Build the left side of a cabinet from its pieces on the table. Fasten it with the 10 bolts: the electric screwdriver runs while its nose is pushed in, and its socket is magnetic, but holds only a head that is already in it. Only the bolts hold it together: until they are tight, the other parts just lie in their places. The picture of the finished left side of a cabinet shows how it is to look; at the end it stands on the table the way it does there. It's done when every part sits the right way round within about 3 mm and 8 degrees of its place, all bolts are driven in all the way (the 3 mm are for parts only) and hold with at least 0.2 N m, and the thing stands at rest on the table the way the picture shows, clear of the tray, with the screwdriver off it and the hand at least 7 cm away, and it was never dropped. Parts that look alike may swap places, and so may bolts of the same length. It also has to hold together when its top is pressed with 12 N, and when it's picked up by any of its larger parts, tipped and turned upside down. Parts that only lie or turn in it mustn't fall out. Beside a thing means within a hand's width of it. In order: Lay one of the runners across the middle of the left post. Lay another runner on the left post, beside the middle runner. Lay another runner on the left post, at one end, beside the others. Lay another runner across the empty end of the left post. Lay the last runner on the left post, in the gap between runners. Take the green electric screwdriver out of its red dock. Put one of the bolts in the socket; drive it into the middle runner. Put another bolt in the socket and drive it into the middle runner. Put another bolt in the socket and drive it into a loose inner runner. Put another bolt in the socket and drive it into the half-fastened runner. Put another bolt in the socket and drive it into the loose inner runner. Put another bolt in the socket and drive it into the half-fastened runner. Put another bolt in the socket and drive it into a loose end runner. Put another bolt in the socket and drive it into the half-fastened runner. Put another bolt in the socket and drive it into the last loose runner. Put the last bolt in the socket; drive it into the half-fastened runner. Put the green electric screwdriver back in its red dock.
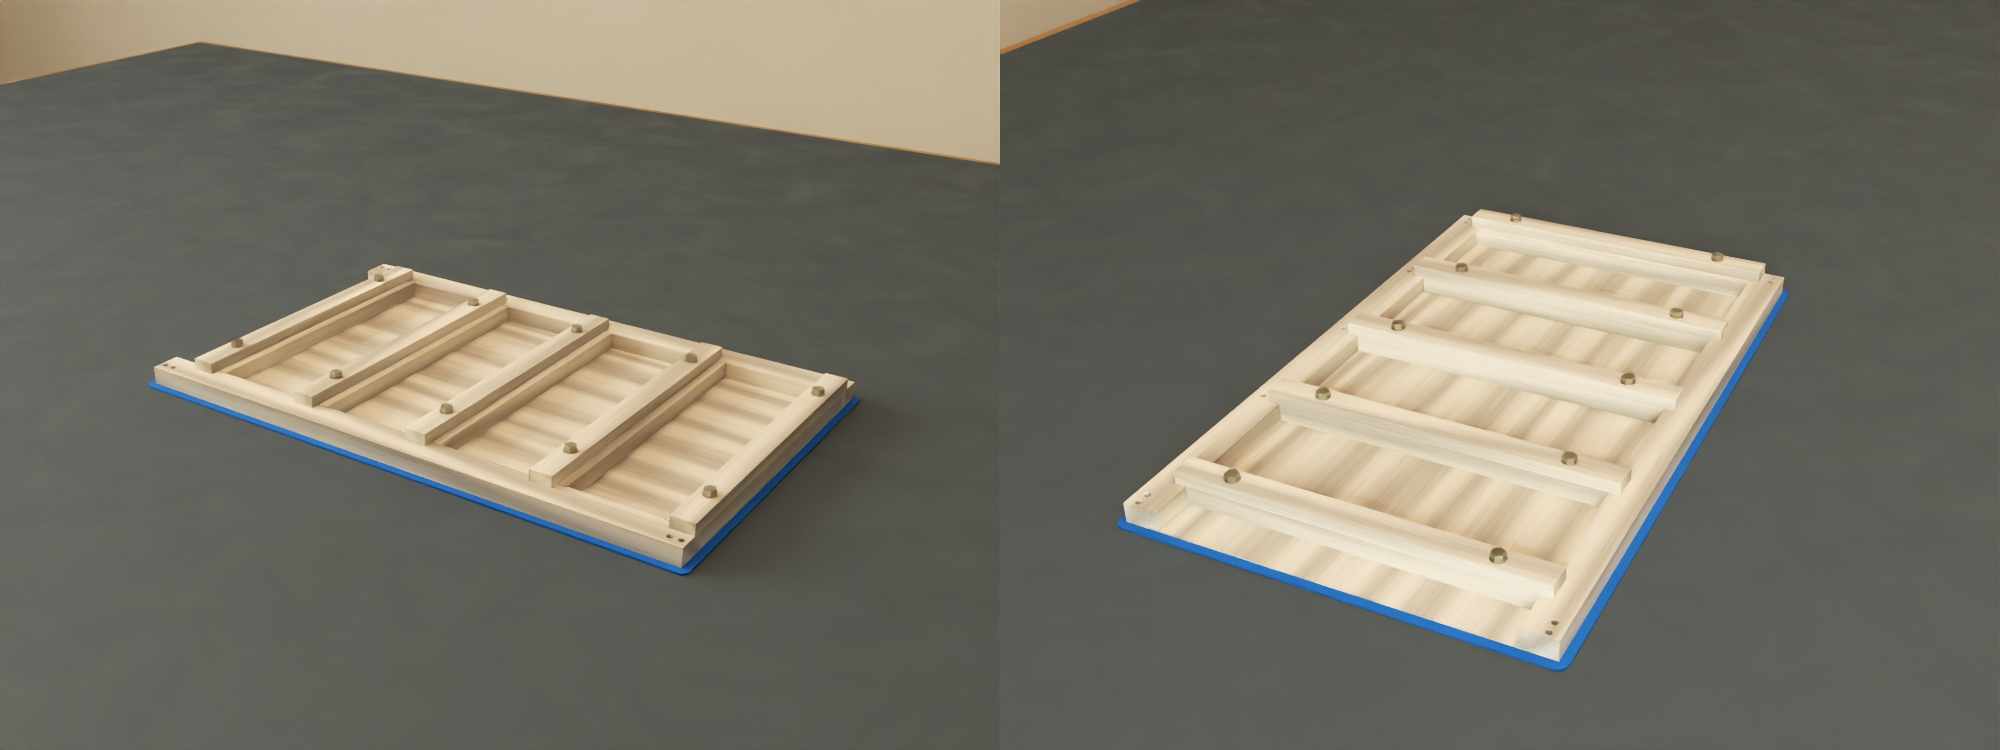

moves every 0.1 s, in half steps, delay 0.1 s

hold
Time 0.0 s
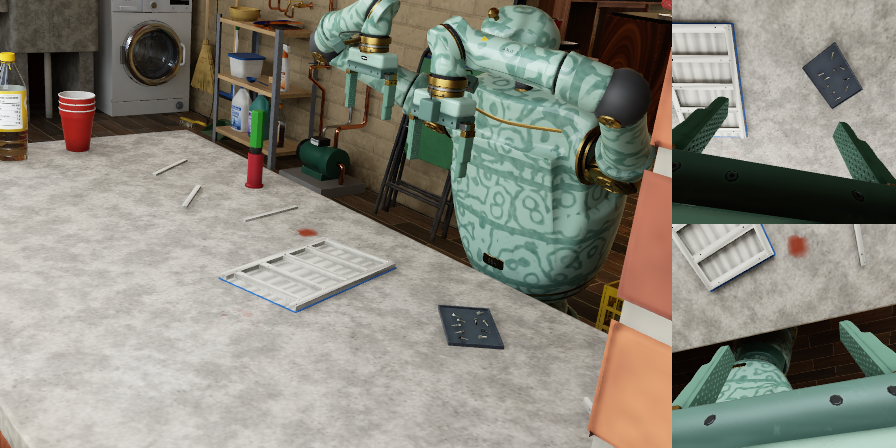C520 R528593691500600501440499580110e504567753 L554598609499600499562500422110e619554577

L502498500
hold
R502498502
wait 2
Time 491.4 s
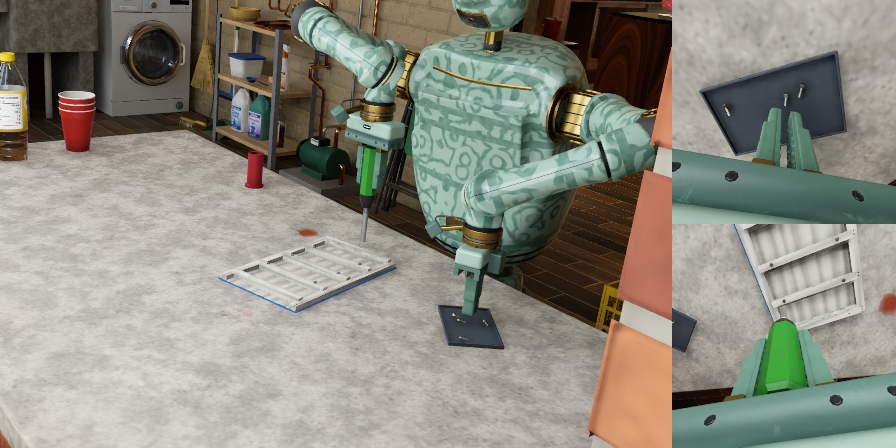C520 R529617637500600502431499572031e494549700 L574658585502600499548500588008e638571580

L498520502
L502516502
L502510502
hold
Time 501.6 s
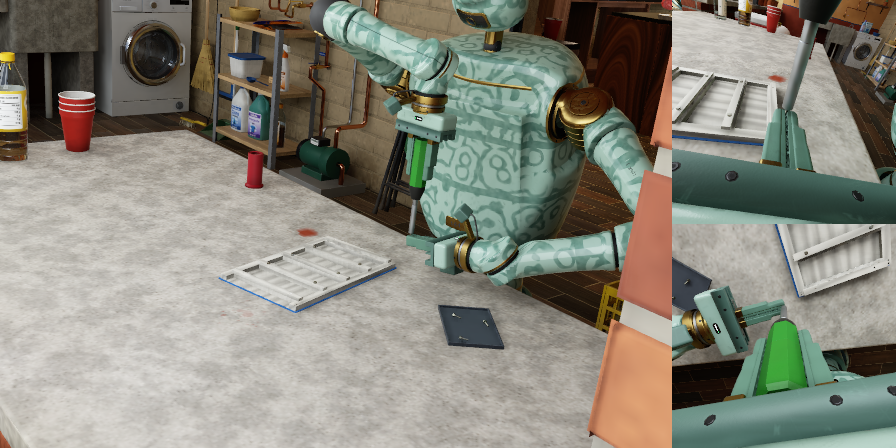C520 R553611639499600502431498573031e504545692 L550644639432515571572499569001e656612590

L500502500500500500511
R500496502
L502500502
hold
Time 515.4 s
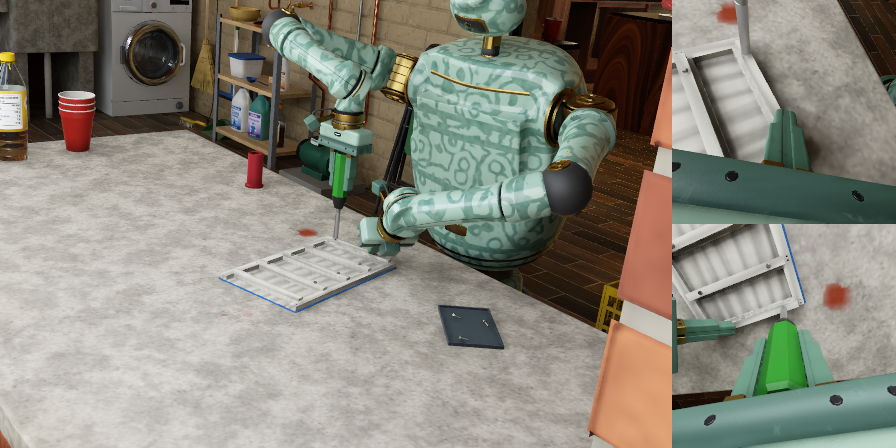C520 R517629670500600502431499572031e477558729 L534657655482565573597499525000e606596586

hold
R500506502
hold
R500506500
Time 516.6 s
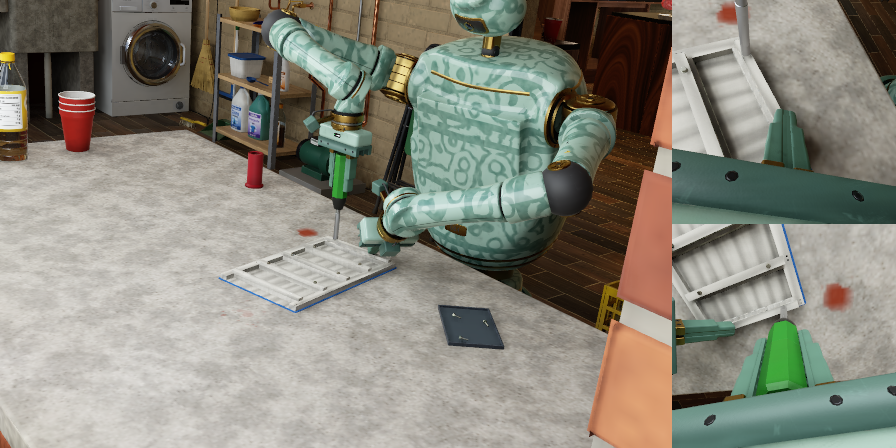C520 R517630670500600502431499572031e477559729 L534657655482565573597499525000e606596586

hold
hold
hold
hold
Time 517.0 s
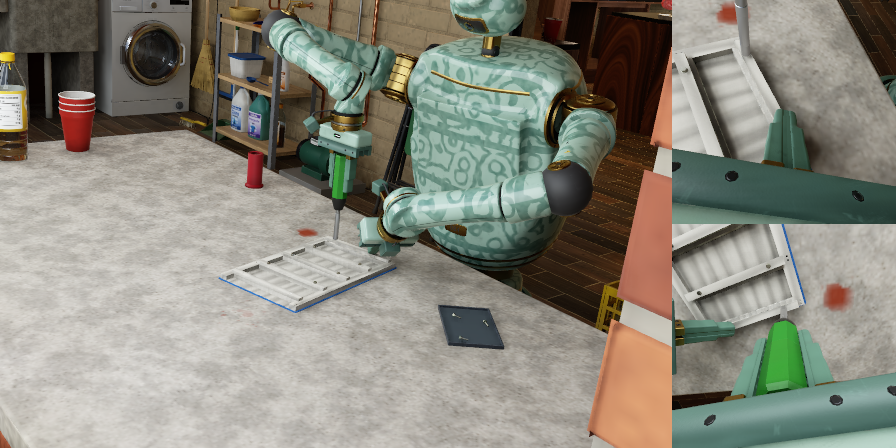C520 R517630670500600502431499572031e477559729 L534657655482565573597499525000e606596586

hold
R500508502
hold
hold
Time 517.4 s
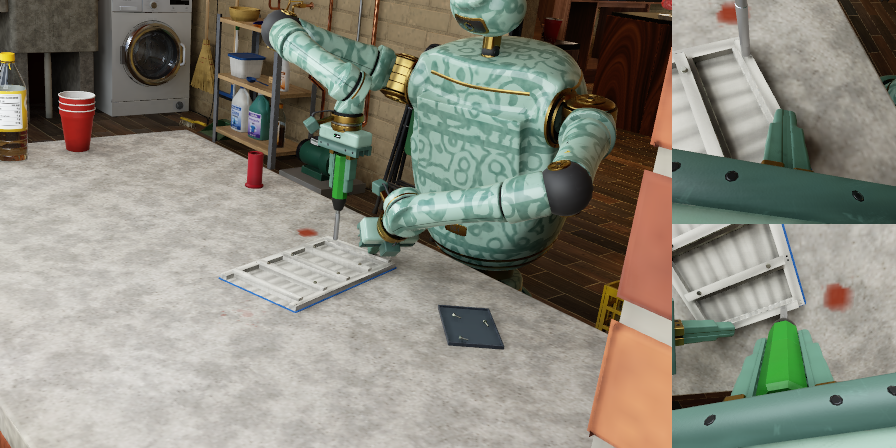C520 R517630670500600501431499572031e477559729 L534657655482565573597499525000e606596586

hold
hold
hold
R500508500
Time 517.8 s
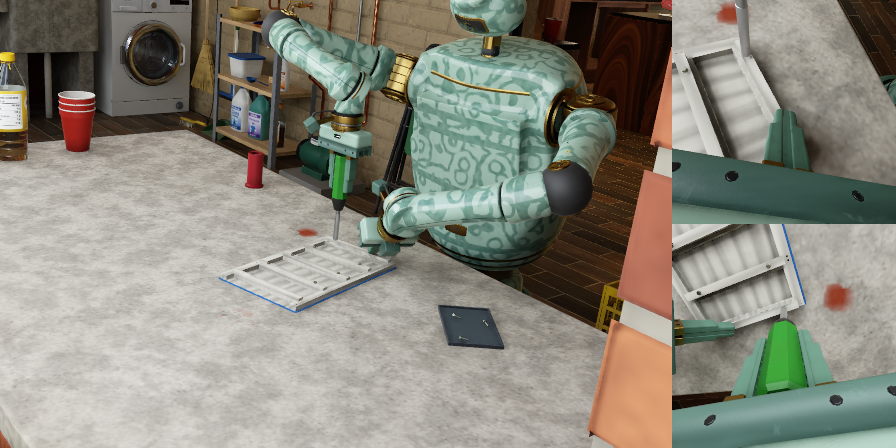C520 R517630670500600501430499571031e477559729 L534657655482565573597499525000e606596586

hold
hold
hold
R500506500
hold
hold
R500508500
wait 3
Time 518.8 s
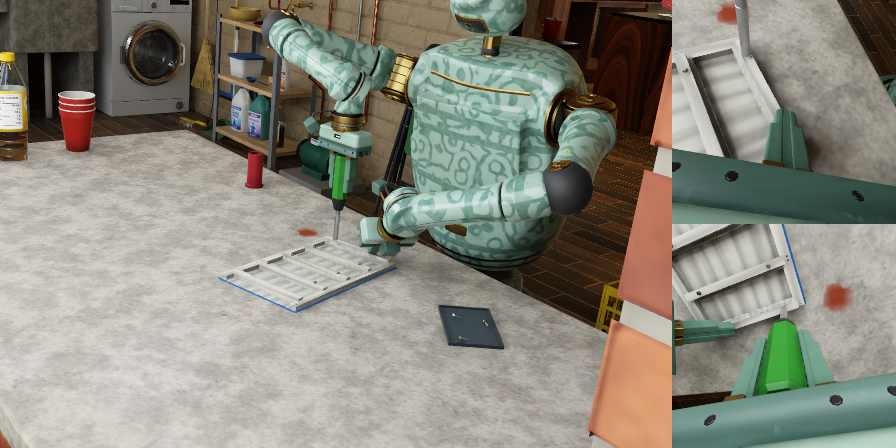C520 R517630670500600502431499572031e477559729 L534657655482565573597499525000e606596586

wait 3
R500506502
hold
R500508500
hold
hold
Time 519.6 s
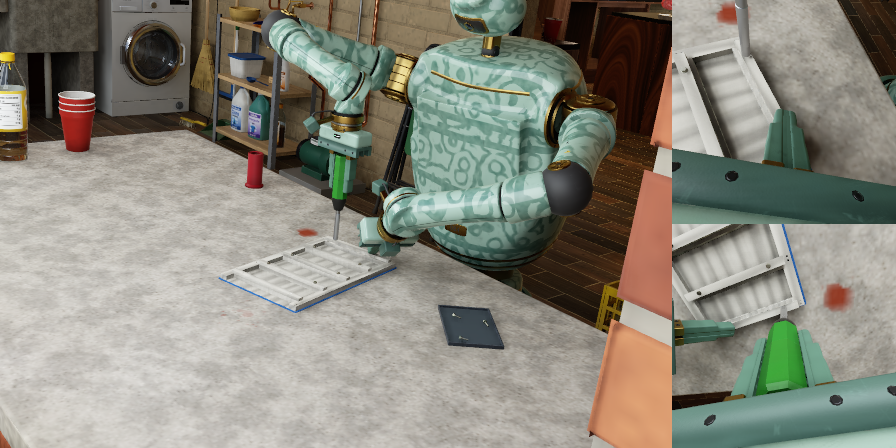C520 R517630670500600502431499572031e477559729 L534657655482565573597499525000e606596586

hold
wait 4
Re488542501
hold
hold
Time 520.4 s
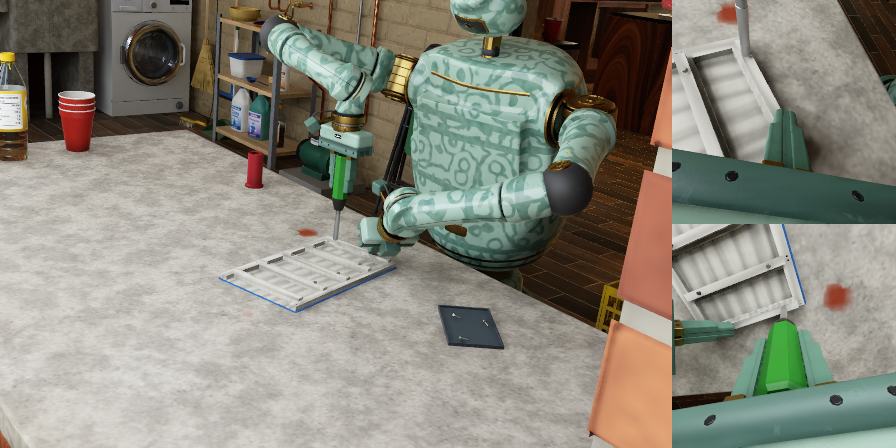C520 R517630670500600502431499572031e476563729 L534657655482565573597499525000e606596585

hold
hold
hold
hold
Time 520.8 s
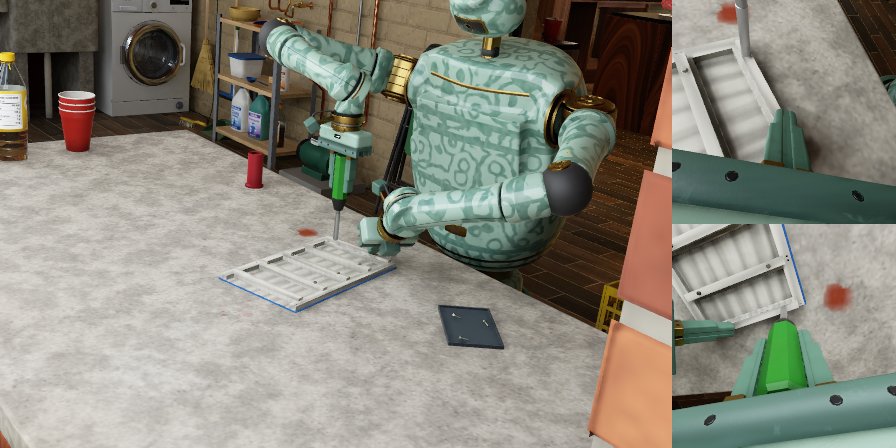C520 R517630670500600502431499572031e476563729 L534657655482565573597499525000e606596586

hold
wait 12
R500506502
R500498502
R500486502
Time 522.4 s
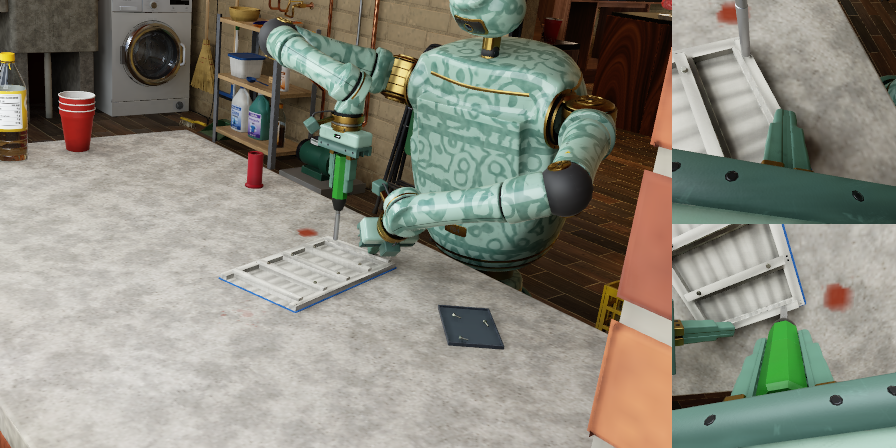C520 R517630670500600501431499572031e476563729 L534657655482565573597499525000e606596586

R502470502
R502454500
R502448500
R500454500 L502502502
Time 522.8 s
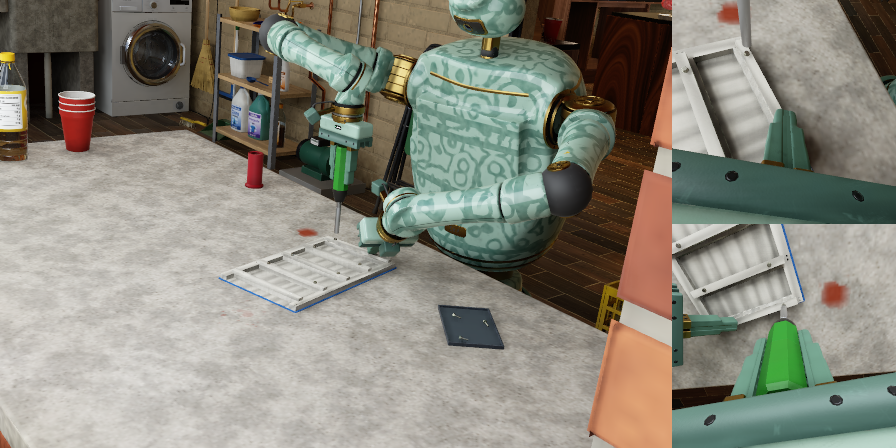C520 R517623670500600502431499572031e477559730 L534657655482565573597499525000e606596586

R498466500 L500490502
R498478500 L504474498498498498500
R500486500 L517466477491494490500
L534470452483486481514
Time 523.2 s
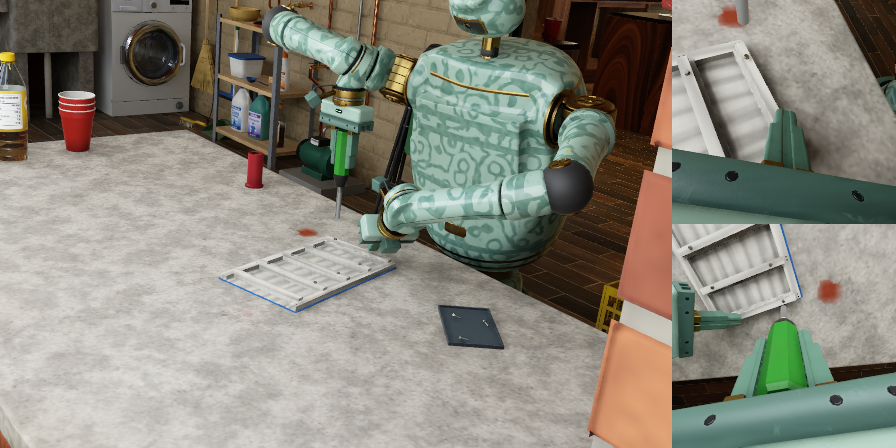C520 R516616670500600502431499572031e478556731 L534654654482567572596498526000e608591584

L544486430477480475506
L548500415474476471494
L549506411472474469500e534434494
L550504413470472471505
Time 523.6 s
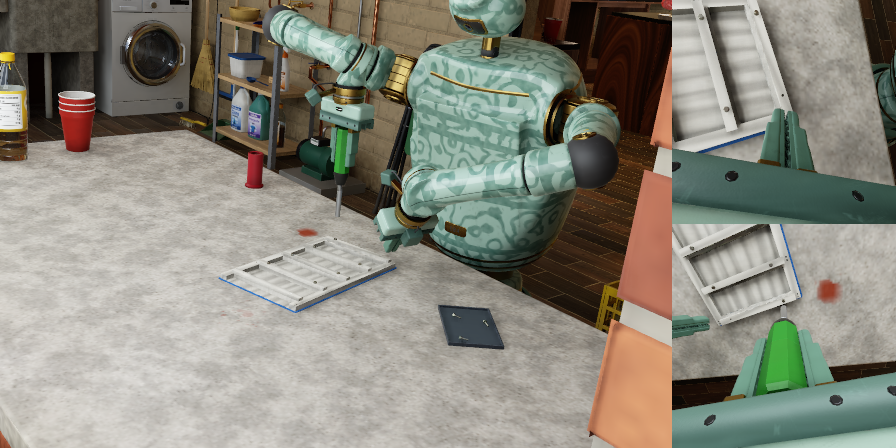C520 R516616670500600502431499572031e478556731 L544652638486581557589486543003e616577582

L551502409469470474500
L553504405469470476500
L551504407469468478500e540472498
L551502411467468480503e544490496
